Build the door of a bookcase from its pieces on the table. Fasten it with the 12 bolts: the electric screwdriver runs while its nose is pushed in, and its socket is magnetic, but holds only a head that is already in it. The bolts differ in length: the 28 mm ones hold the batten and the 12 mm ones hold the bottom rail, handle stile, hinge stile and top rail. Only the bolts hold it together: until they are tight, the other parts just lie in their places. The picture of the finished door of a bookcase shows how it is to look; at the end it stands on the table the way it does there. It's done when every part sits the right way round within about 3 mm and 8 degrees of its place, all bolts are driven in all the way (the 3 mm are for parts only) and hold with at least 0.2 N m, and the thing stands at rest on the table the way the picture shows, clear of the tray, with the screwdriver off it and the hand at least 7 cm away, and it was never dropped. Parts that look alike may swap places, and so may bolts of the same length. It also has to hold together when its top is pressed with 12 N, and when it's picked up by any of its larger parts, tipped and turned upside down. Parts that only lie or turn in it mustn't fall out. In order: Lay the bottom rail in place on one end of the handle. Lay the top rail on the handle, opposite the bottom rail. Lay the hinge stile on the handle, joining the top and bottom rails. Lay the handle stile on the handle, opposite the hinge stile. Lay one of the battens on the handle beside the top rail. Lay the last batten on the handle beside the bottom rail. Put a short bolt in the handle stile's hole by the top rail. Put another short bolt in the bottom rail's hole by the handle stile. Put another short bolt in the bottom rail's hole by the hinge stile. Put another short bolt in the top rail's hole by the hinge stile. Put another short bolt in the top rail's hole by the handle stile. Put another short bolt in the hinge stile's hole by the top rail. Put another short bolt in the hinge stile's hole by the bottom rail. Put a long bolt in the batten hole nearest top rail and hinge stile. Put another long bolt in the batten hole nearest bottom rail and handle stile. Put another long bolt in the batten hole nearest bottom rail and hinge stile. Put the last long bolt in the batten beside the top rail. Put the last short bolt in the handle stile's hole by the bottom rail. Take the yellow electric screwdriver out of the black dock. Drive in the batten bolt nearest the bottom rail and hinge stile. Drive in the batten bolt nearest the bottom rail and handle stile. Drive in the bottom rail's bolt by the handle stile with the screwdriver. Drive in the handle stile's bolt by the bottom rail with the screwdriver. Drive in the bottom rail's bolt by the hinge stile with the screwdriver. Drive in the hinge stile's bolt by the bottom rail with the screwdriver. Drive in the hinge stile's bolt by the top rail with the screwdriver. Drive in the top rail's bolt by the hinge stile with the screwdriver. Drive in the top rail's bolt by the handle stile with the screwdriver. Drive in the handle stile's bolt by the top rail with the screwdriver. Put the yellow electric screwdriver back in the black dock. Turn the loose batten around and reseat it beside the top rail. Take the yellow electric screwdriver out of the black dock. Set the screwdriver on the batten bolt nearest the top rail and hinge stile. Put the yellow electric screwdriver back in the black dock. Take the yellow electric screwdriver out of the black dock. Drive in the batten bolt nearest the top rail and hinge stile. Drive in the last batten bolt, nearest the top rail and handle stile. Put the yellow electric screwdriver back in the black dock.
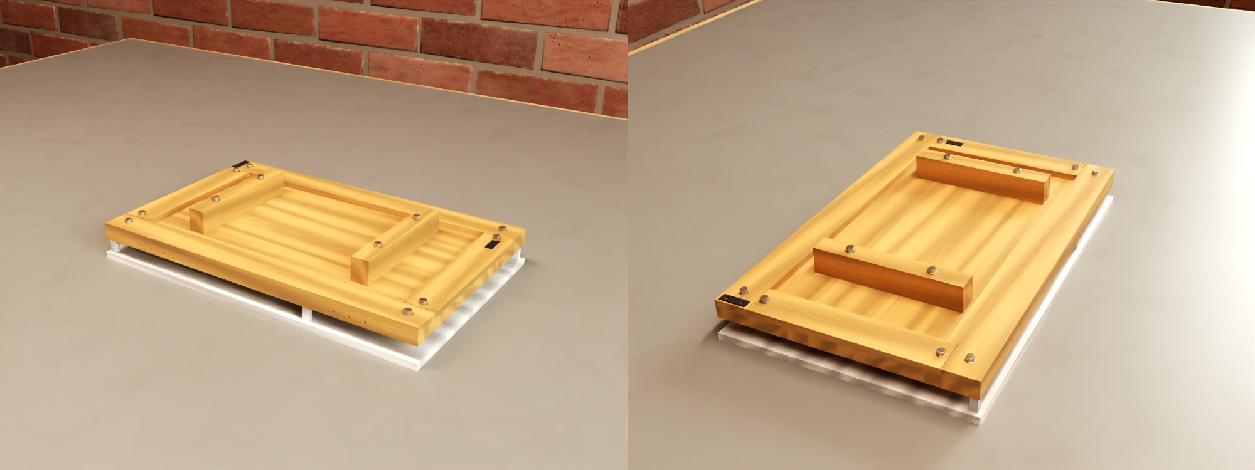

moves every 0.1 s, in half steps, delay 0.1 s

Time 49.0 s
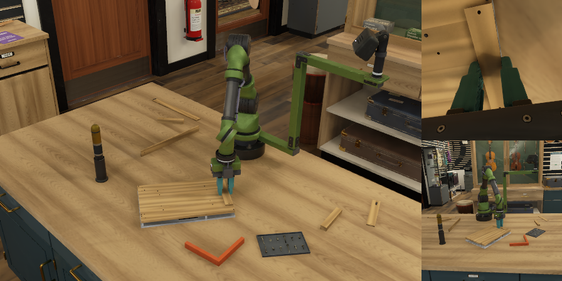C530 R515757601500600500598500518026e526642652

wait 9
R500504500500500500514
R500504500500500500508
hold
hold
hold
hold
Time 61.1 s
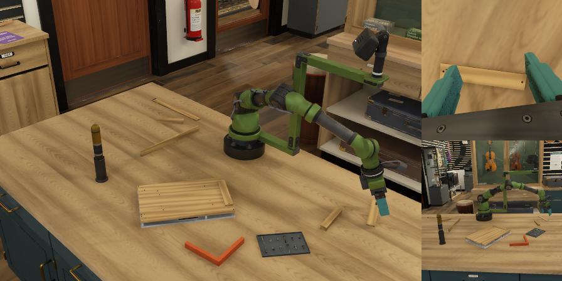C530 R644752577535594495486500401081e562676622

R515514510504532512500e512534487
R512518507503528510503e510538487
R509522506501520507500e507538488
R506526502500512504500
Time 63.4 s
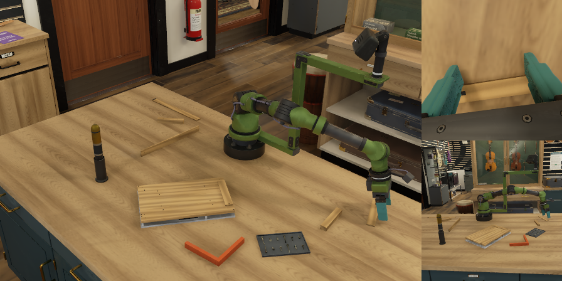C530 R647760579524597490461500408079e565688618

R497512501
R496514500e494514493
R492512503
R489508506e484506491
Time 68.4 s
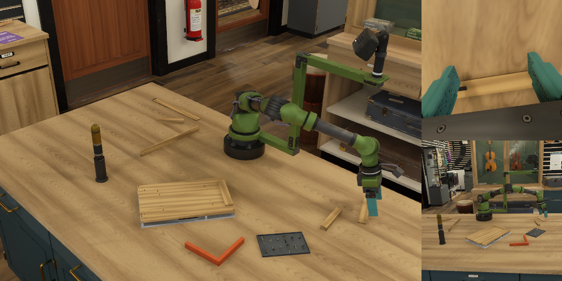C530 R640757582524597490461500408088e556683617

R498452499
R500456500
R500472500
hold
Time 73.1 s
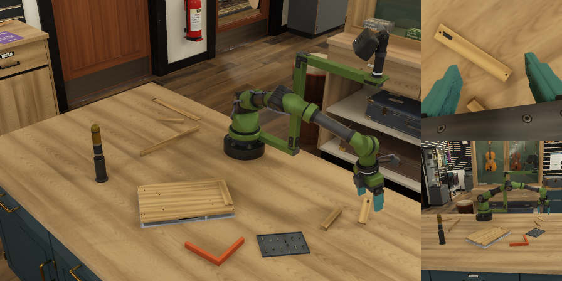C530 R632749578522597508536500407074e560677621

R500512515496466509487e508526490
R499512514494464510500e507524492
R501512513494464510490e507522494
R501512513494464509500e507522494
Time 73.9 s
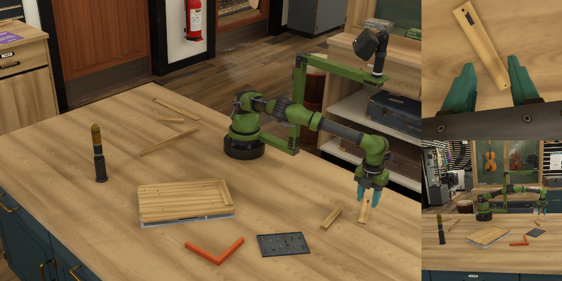C530 R633754583505600506578500438041e563685618

R501514509491468505500
R501520509492472503500
R501526507495480502500e499516493
R500528504497488503500
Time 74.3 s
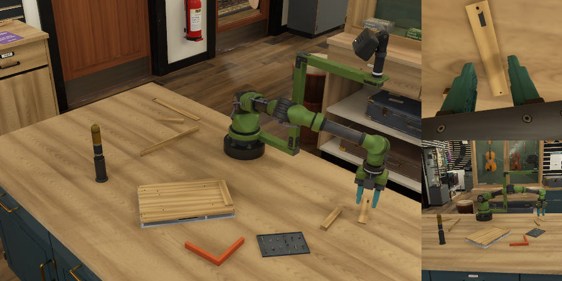C530 R633757585500600501590500457041e564686618

R499528502499494502500
R502520501
hold
hold
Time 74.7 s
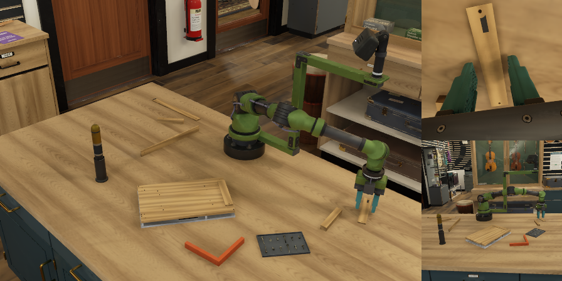C530 R633762586499600500592501461041e564690617

hold
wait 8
R498502499
R498506499
R500508500
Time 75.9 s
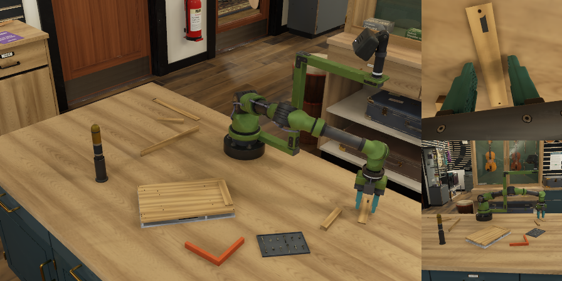C530 R633762586499600500592501461041e564690617

R500508500
R500508500
R500506500
R500504500
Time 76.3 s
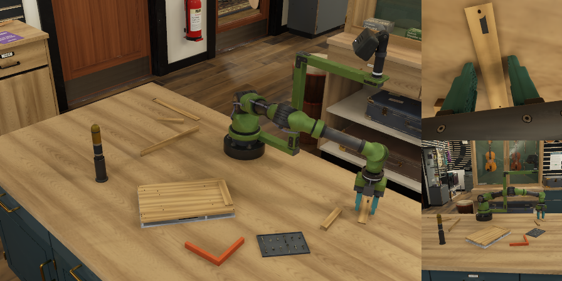C530 R633764586499600500592501460041e564690617

R500502500500500500460
hold
hold
hold
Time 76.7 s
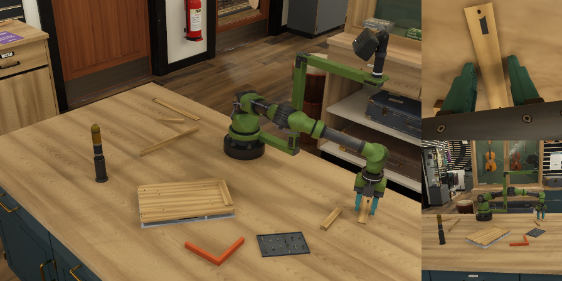C530 R633765586499600500592501460041e564691617

hold
hold
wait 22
R500496500
R500490500
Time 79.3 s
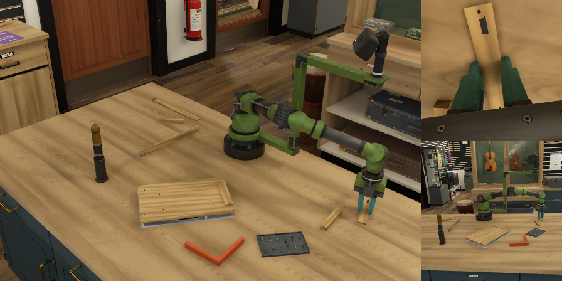C530 R633765586499600500592501460026e564691617

R498482499
R494478498500502500500
R481478493500508500500e480490496
R467480485500516500500
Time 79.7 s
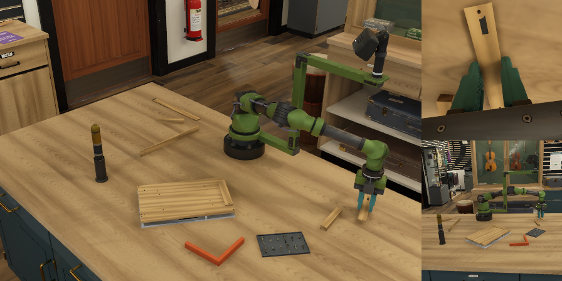C530 R632761585499600500592501460026e563689617

R448484475500524500500
R432488471500530500500
R421492466500534500500
R416492467500536500500e430486491
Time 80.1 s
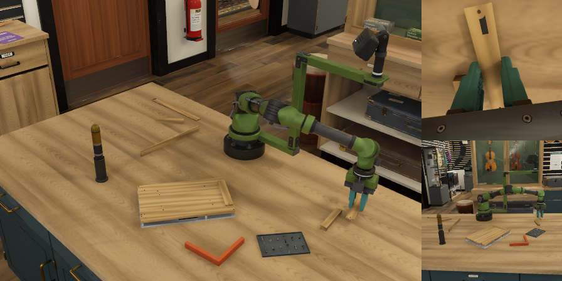C530 R622758581500600500584500445026e554685615

R412494467500538500500
R409496468502538501500
R409496470502538501500
R407496474500538500500e433488506
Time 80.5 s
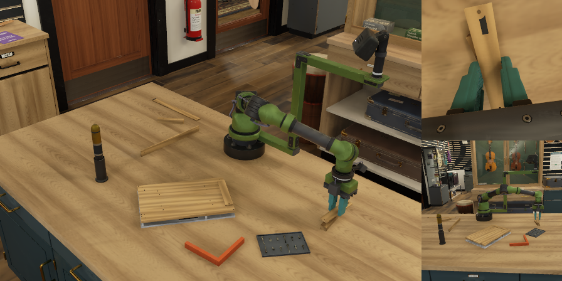C530 R603756574500600500565500424026e539682614

R406498475500538500500
R408498478500538500500
R407496480499538502500
R406494482499538502500e439492517
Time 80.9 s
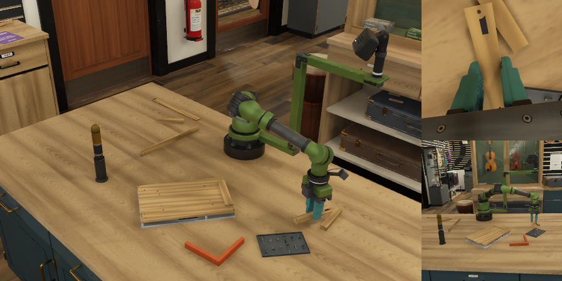C530 R583756568500600500541500409026e525679616

R405494484500538500500
R404496487502536501500
R403494489502536501500
R404494492500538500500
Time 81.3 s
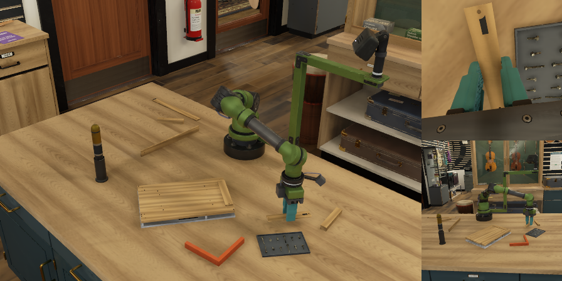C530 R562755565500600500514500401026e512677621

R403494494500538500500e448494529
R403496496500538500500
R404496498500538500500
R404496503499538502500
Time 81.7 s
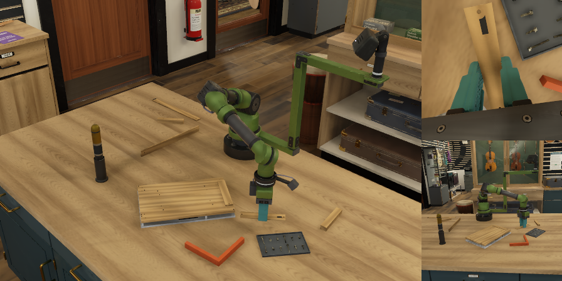C530 R541754563500600500485500401026e501675627

R403494504499538502500
R405494505500536500500e461498532
R405494507500536500500
R405496512502538501500
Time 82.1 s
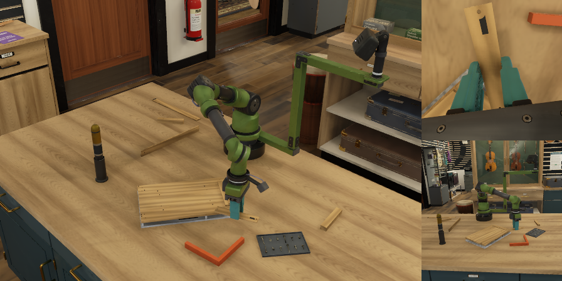C530 R521752564500600500458500409026e492673634

R407494512502538501500
R409494513500538500500e470500531
R407496517499538502500
R408496521499538502500
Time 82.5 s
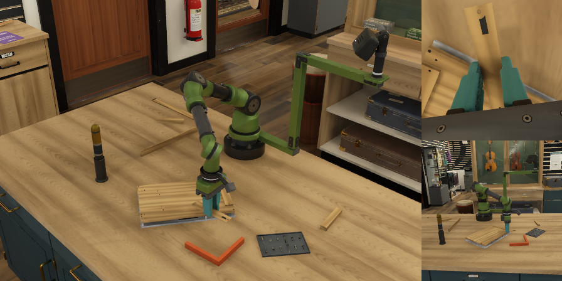C530 R500751567500600500434500425026e486673640

R409494524500538500500
R409494524500538500500e475504531
R410494526500538500500
R412496527500536500500
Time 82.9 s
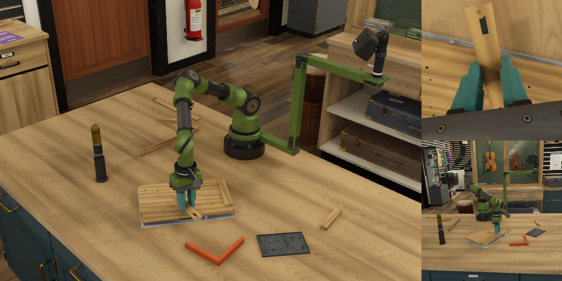C530 R480750572500600500416500446026e481673647

R415496529500536500500
R422496527500534500500
R435496523499530502500e485508516
R449498519501522503500
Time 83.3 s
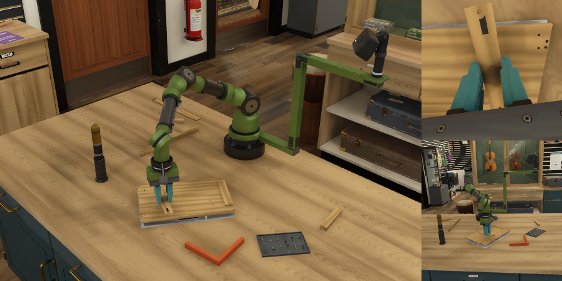C530 R462749578500600500404500471026e477673652

R472498510500512500500
R490498504500504500500
R500500500
hold
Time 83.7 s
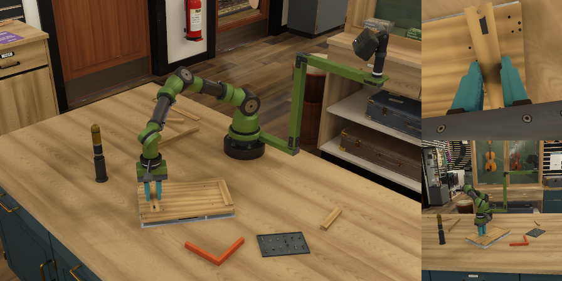C530 R455749580500600500402500482026e475674654

hold
R500500500
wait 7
R499500502
R491504505
R480510512
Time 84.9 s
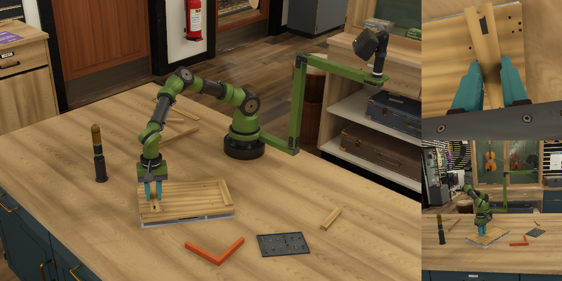C530 R455749580499600500402499481026e475674654

R468518522
R461522527
R462524526
R470524520
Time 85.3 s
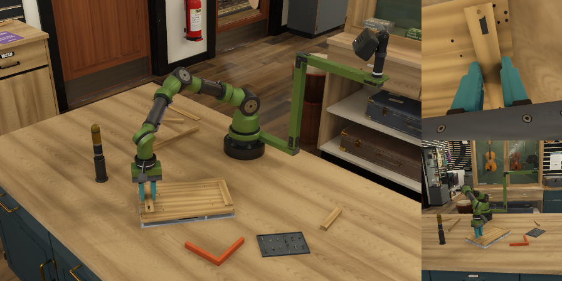C530 R449752584499600500402499481026e473676656

R482520512
R494512504
R499506502
R500502500
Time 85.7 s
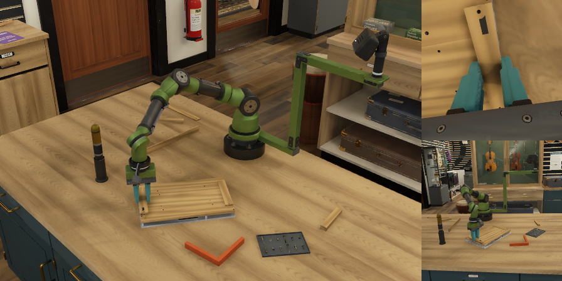C530 R445756587499600500402499481026e472678658

hold
hold
R500500500
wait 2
R500502500
R502502501
R502504501
